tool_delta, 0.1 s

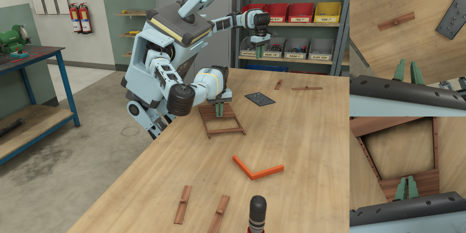R 167 648 1212, 0 100 0, -100 0 -8, 7. L 459 504 1630, 0 100 0, -84 0 -54, 17. Base. Camera 674, -3 47 88, 100 7 0

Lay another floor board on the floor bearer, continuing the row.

R500500503500500500515 L500500500 B500500500
